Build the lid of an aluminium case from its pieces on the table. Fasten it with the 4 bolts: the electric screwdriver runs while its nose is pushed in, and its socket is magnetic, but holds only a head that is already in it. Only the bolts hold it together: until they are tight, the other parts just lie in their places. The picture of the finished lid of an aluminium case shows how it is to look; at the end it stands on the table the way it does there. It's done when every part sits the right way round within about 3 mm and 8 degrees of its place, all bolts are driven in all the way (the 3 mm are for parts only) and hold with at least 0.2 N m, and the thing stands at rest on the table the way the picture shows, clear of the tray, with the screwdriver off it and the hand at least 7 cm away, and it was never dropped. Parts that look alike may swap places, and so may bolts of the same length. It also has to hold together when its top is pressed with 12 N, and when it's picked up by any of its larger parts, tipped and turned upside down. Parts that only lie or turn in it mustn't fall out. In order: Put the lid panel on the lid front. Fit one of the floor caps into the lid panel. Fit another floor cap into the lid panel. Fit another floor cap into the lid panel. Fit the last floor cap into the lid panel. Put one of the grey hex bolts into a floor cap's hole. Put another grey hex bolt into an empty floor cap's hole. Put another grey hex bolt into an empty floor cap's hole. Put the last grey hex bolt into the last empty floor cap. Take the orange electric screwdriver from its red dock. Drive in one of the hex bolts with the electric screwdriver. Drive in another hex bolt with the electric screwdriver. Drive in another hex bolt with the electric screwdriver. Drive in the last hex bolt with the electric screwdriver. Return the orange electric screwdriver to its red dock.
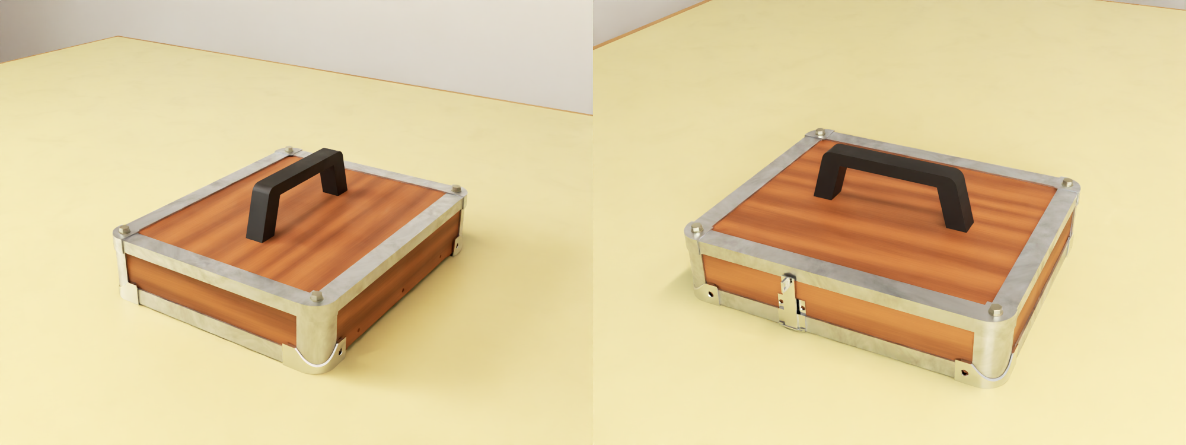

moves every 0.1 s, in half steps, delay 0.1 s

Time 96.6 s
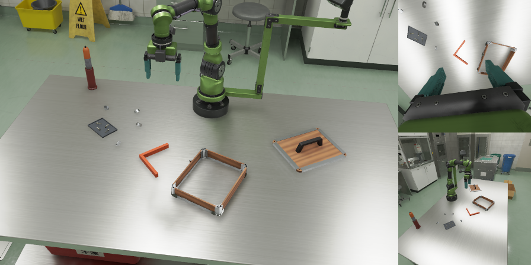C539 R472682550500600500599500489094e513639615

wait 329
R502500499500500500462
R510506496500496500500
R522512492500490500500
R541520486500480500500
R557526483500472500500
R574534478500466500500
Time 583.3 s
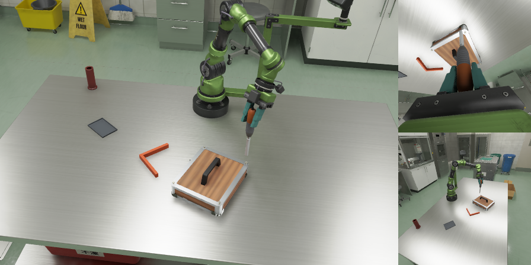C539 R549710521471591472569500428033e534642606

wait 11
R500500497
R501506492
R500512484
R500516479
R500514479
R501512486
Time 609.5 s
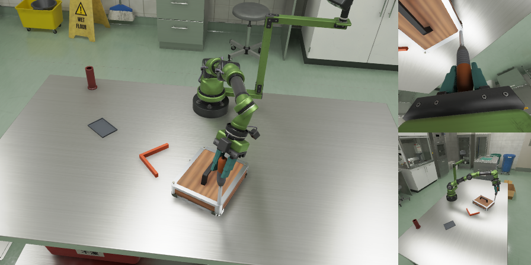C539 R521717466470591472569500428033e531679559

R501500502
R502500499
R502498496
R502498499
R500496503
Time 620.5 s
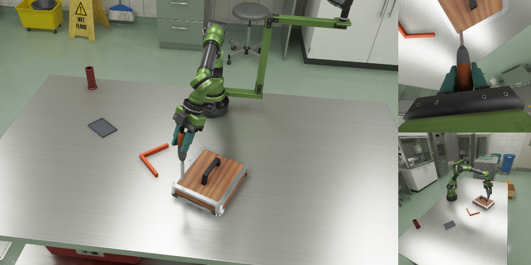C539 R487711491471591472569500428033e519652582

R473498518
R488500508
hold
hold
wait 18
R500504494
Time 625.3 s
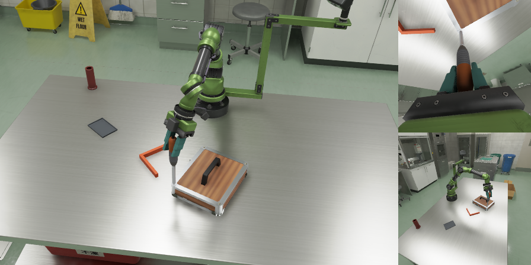C539 R481716489470591472569500428033e516653580

R501512502
R501512502
hold
hold
R500512500
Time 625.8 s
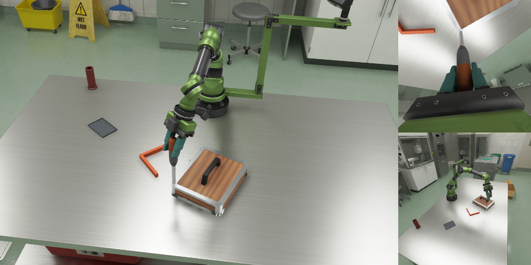C539 R481716489470591472569500428033e516653580

hold
R501512502
R501512502
hold
R500512500
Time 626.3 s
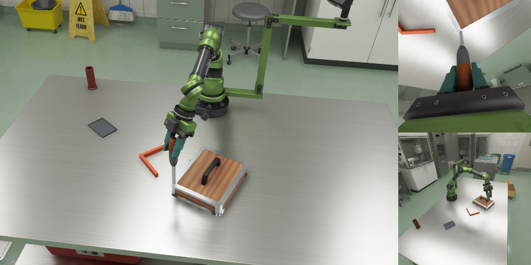C539 R481717489470591472569500428033e516653580

hold
R501514502
hold
hold
hold
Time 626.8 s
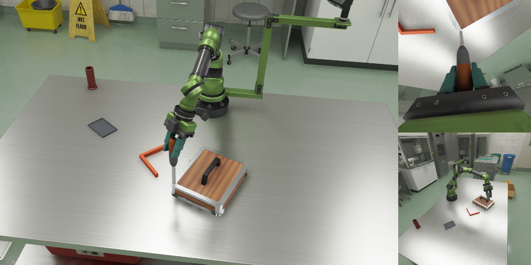C539 R481717489470591472569500428033e516653580

hold
hold
hold
hold
R500512500
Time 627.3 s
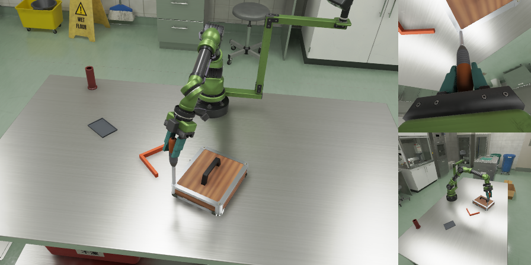C539 R481717489470591472569500428033e516653580

R500514500
hold
hold
hold
hold
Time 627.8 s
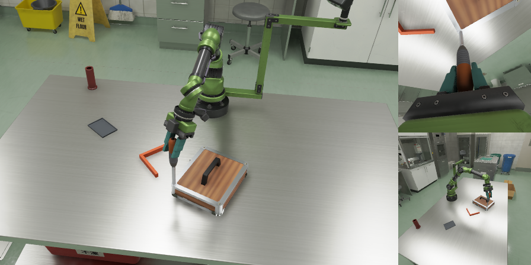C539 R481717489470591472569500428033e516654579

hold
R501512502
hold
hold
hold
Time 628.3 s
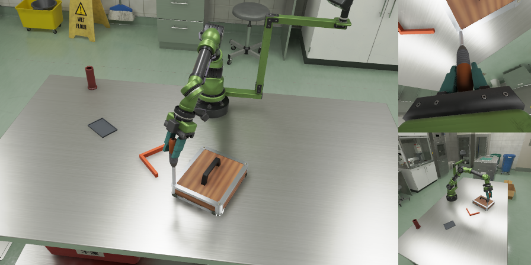C539 R482717489471591472570500429033e516654580

hold
hold
hold
hold
Re516504494
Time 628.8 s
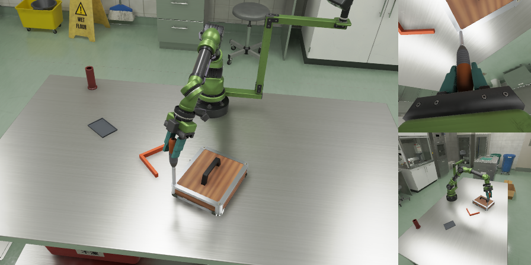C539 R481717489470591472569500428033e516654580

hold
hold
hold
hold
hold
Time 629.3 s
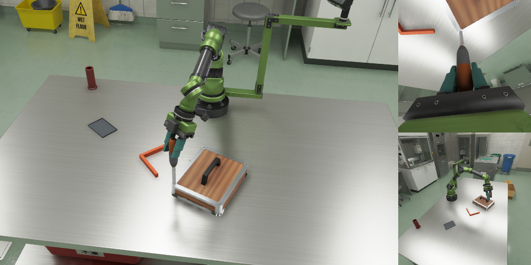C539 R481717489470591472569500428033e518654579

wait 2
R500508500
R498504501
R500504503
R501502502
R501502502
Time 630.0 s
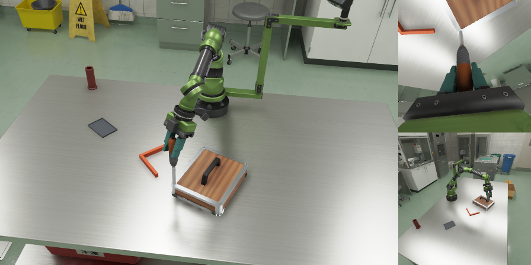C539 R481717489471591472569500428033e518654579

R500502500
hold
R501500502
R503500503
R504498502
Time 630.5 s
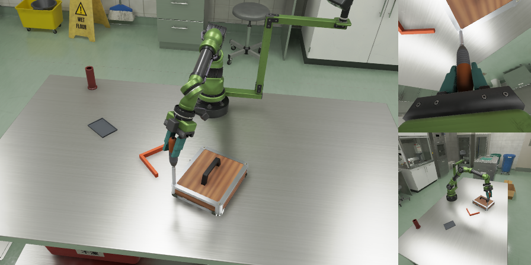C539 R481717489470591472569500428033e518654579

hold
R500498500
R497496500
R498496501
R501494502
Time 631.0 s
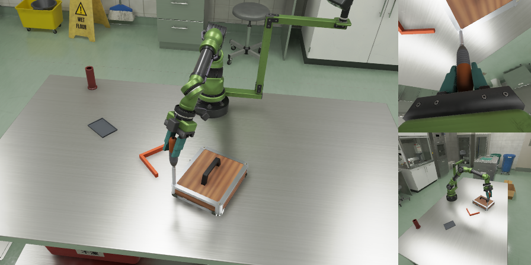C539 R481717489470591472569500428033e518654579

R504494502
R506492500
hold
R504498502
hold
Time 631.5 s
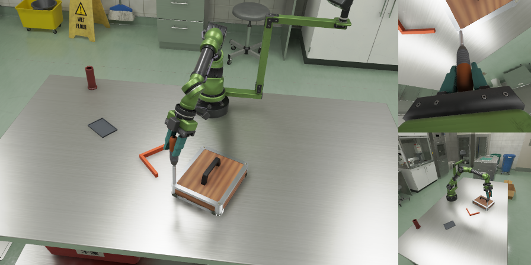C539 R482716489470591472569500428033e519653580

hold
hold
hold
hold
hold
R500498500
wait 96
R500492500
R497486503500502500500
R488480510500504500500
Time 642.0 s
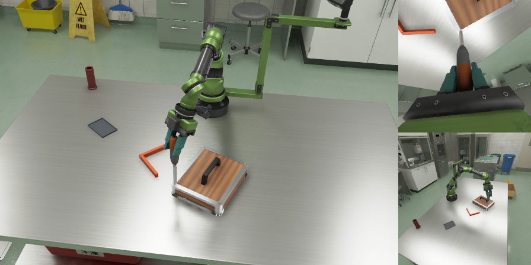C539 R482715489471591472569500428033e519653580

R475480519502506499500
R458482534502510499500
R443482544502512499500
R432486553502514499500
R426492561502518499500
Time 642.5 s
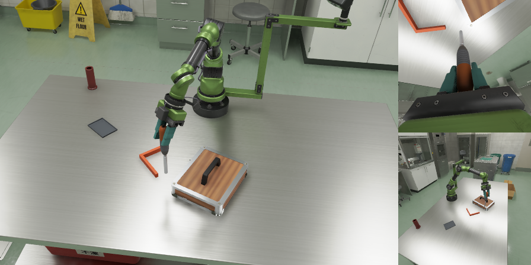C539 R471710497469592476563500422033e516651583

R424492566502518499500
R424490568502518499500
R427492571502518499500
R428492573502520499500
R430492572502520499500
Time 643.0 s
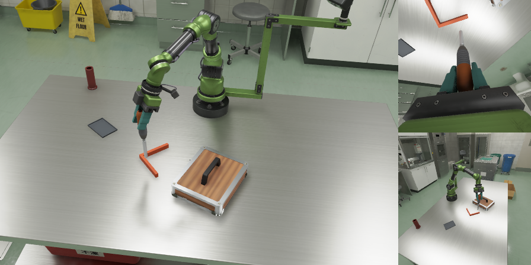C539 R451708516467593482548500412033e511647591

R431494573503520500500
R432496575503520500500
R435496575501520502500
R438496575500520500500
R441494578500520500500
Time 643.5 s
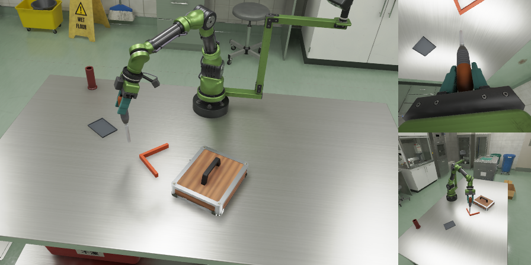C539 R432707536464593490531501405033e508645596

R443492581501520502500
R443490581501520502500
R446492581501520502500
R449492581500520503500
R449492581501520504500
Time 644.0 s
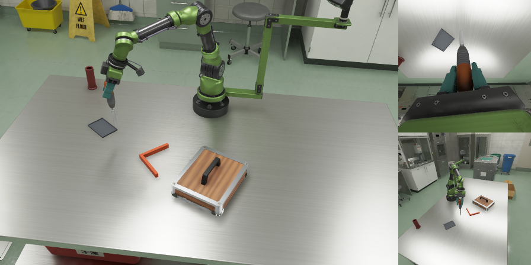C539 R417705558462593497512502401033e504644601

R446490584503520503500
R447492586500520503500
R450494586500520503500
R453494586501520504500
R454494587501520504500
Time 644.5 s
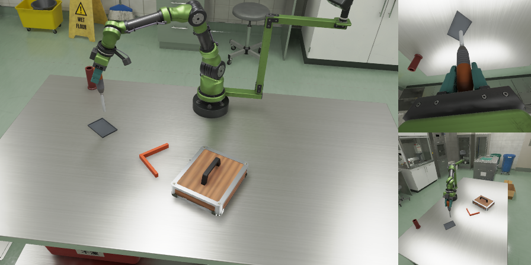C539 R402704582460591505493503400033e499644603

R457492591500520506500
R460492591500518506500
R461492592500518506500
R462492594500518506500
R465492594500518506500
